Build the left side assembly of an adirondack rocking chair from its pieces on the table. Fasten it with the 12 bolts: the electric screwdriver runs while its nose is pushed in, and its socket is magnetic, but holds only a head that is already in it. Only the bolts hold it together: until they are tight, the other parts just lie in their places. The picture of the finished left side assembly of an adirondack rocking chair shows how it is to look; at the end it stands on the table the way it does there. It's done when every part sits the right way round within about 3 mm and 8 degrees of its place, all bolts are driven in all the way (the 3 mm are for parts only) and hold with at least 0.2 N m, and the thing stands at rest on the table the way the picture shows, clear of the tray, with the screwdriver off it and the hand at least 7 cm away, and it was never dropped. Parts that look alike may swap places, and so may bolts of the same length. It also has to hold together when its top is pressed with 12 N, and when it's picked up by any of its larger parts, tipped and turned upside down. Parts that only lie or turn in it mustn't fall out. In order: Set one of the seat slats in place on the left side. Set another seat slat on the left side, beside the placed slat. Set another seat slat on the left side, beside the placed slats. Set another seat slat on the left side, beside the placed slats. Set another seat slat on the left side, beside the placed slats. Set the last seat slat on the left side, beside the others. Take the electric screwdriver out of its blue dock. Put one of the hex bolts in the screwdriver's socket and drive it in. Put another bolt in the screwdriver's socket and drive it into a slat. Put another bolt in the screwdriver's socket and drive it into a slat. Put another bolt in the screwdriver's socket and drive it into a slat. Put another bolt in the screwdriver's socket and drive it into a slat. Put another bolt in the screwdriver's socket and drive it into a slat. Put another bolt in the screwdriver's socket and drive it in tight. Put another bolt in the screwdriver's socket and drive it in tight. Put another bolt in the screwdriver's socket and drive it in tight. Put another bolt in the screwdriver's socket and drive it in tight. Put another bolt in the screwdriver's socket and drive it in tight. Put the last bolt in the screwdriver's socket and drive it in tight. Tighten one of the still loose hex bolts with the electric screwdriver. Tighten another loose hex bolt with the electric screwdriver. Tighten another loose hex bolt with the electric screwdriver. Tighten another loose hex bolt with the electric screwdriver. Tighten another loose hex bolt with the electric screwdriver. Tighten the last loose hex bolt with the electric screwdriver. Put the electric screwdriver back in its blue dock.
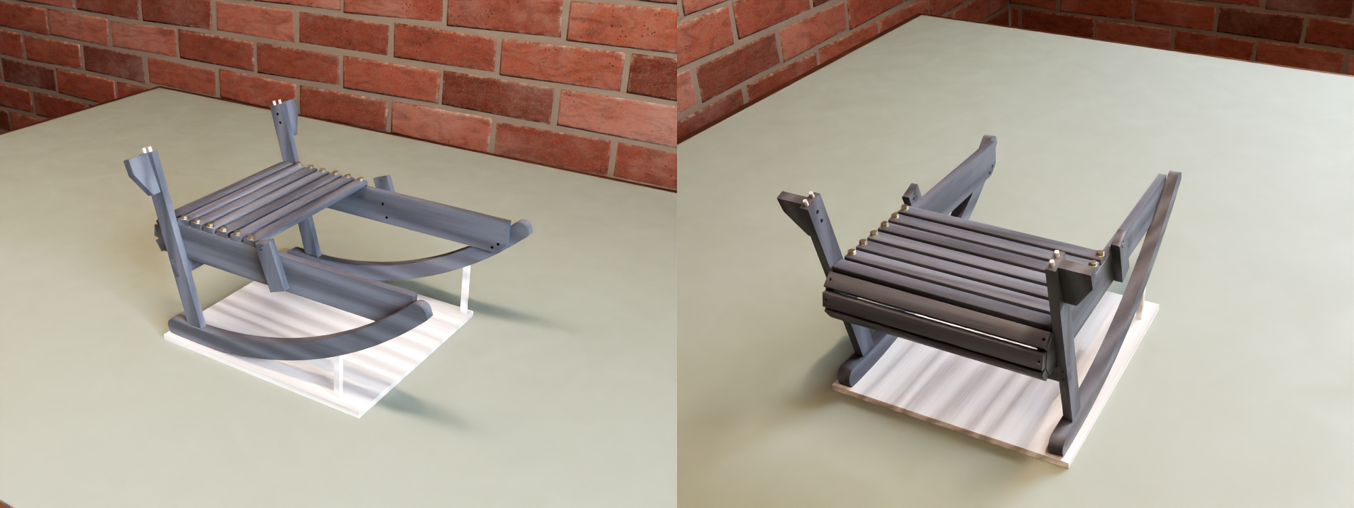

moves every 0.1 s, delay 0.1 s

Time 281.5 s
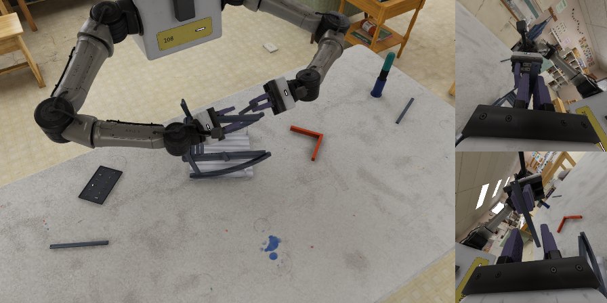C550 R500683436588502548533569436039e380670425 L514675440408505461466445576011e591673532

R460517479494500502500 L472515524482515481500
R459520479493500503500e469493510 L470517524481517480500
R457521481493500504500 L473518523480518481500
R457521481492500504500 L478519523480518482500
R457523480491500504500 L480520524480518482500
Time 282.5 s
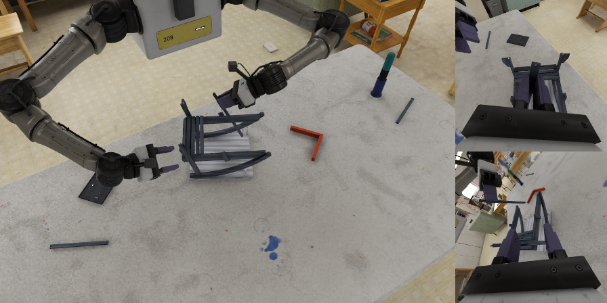C550 R454706414585533542522549416044e351664438 L491696465416554502520527594011e587667523

R456524479487499510500 L492520519480521486500e496490490
R455524478487499512500 L494518517481522486500
R455523477486500513500 L496516516481522486500
R456522479487499514500 L498515514481522486500
R459521481488499515500 L499514513481522487500
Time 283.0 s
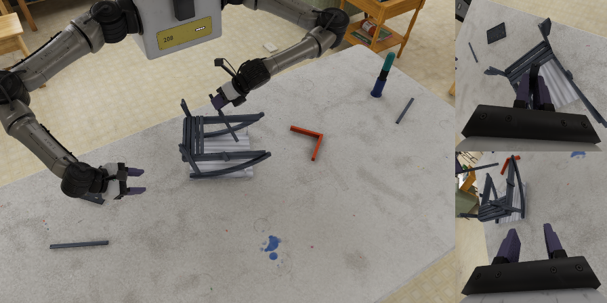C550 R429719402573561531515530406044e344661443 L488706474436576508563546562011e584662517

R460521481488499515500e494492504 L499513512481523487500
R458521481488499517500 L500513510482523487500
R456521479489499519500 L499514508484521488500
R455522478489500520500 L495518507486518490500
R454523478489500521500 L493521505489514493500e490501487
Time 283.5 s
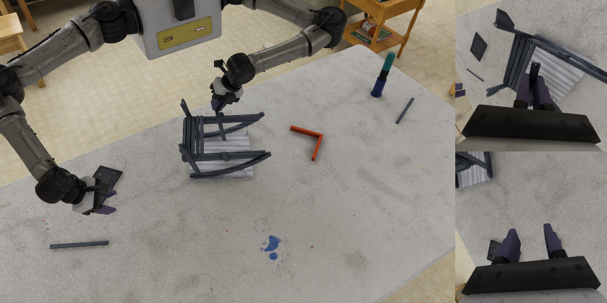C550 R405731391548586516509513401044e341658445 L487714480457590503589542515011e580659512

R453522478490500523500e502499498 L491522503493509495500
R455522479492500524500 L491518502496505497500
R460522480493500522500 L492513500498502499500
R466524484495500518500 L495510500
R473521488496500515500 L498504501
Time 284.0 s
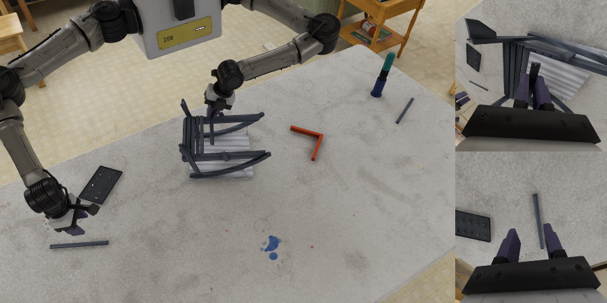C550 R382743380511599503506502400044e344659443 L482723480462592500592538504011e576662507

R481518492497500511500
R491514496498500506500
R497508499
hold
R500501500
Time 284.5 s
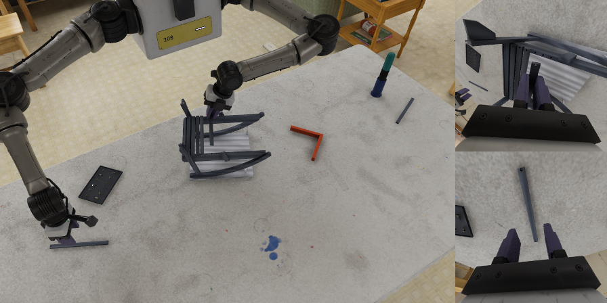C550 R376749378500600500506500400044e346661441 L482723481462592500592538504011e576662507

hold
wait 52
R500501500500500501484
R500504501 L499502500
R501507501 L498505500
R501514501 L495509500
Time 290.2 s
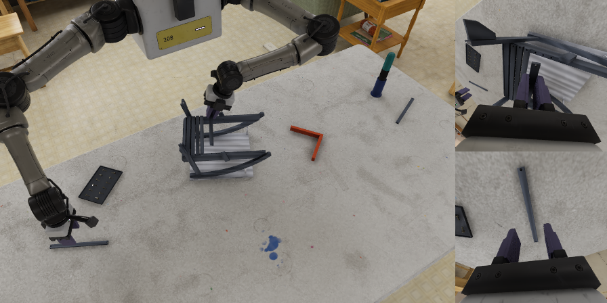C550 R376750378499600500506500400044e347661441 L482723481462592500592538504011e576662507

R501520500 L493512499
R500522500e509507494 L493514499
R500520499 L494514499499500500500
R501516499 L495512499
R501513501 L497509500
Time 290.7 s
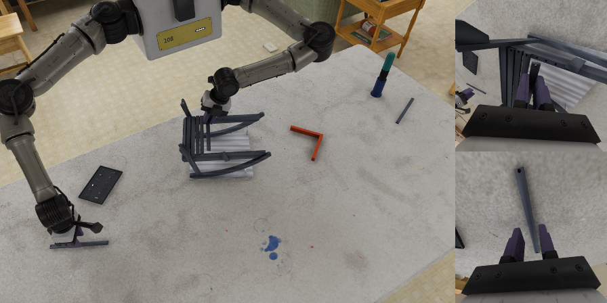C550 R377761378499600500506500400028e351666438 L479731480462592499592538504011e572669504

R500511500 L498507500
R499509499 L499506500
R500506500 L499504500
R501504500 L500503501
L500502500
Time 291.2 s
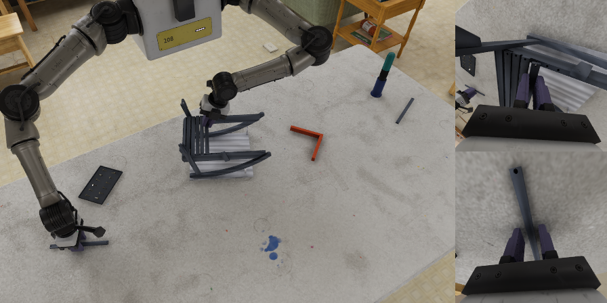C550 R377766378499600500506500400028e353668437 L478734480462592499592538504011e571671504

L500502500
hold
R499500500500500500472 L500502500500500500515
L500502500499500500509
hold
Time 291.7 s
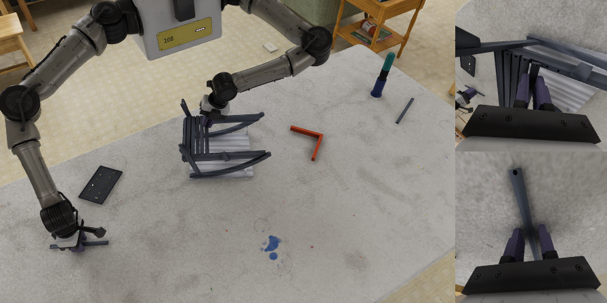C550 R377766378499600500506500400028e354669437 L478734480461592499592539504016e572671504

hold
hold
hold
hold
hold
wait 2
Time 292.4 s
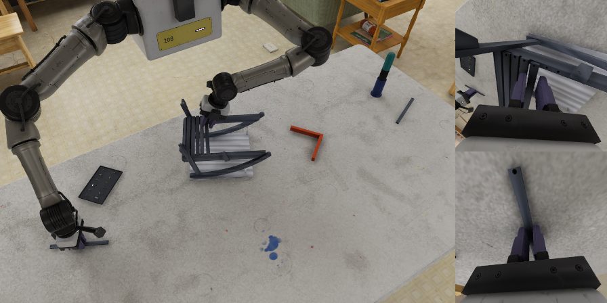C550 R377766378499600500506500400011e353669437 L478735480461592499592539504020e571671504

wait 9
R500499500 L500499500
R500497501 L501497500
R499491501 L503493500
R500486501 L504489500
R504478502500501498500 L505482499501499501500
R508471504501501497500 L508475498503498501516
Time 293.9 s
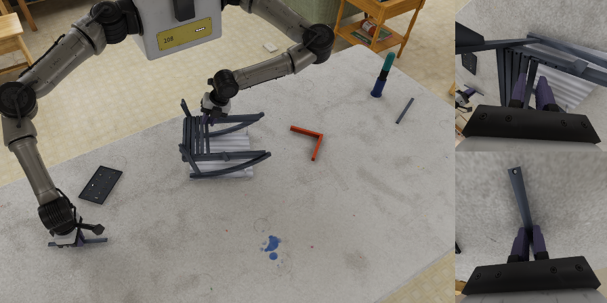C550 R377760379500600500506499400011e350665439 L480729480461592499592539504020e573668506

R514468505502501494500 L510471496505496503500
R521470508503501492500 L511472495508494505500
R530473513504501488500 L511474492513490508500
R538474517504501485500 L511477488517486510500
R541475519506502483500e494493505 L511479485520483512500
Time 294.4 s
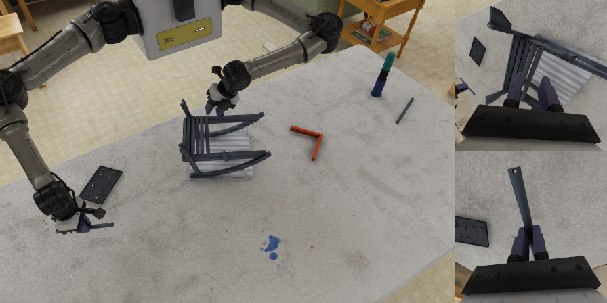C550 R391744385518598504504504400011e344660443 L485714476450586510584546527036e580662511

R542475520507502483500 L511481483522482513500
R541476519507502483500 L511482482521482513500
R540478519507502484500 L510483483521483513500
R541477518508502484500 L511483483521483513500
R544475517509502484500 L511483482521482514500
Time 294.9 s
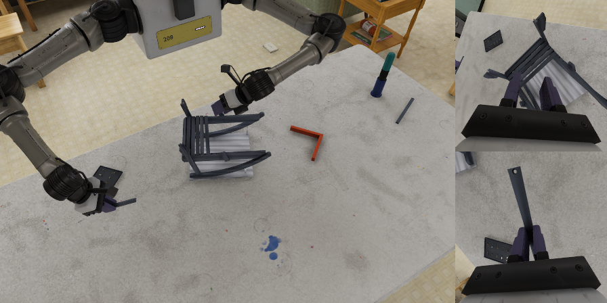C550 R413730395547587515503516401011e342658444 L491704467426564520556543570036e582667516

R544475518509501484500 L510483482521482513500
R541476519509501485500e505499495 L510484482521483513500
R541476519510501486500 L510482482521483513500e503506505
R543474519510501486500 L510481481522482513500
R543475519511501486500 L511480480521482513500
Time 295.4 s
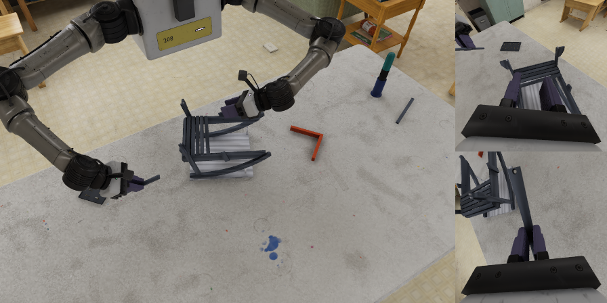C550 R437716405569566528507532405011e346659441 L497694456407536512520518596036e584672520

R540477518511501487500 L512483482520482513500
R540476519512501487500 L513483482521482513500
R542474520512501487500 L514482479522482513500
R543473521513500488500e517505489 L513481477522482513500e504498506
R541474520513500488500 L513482478522481514500
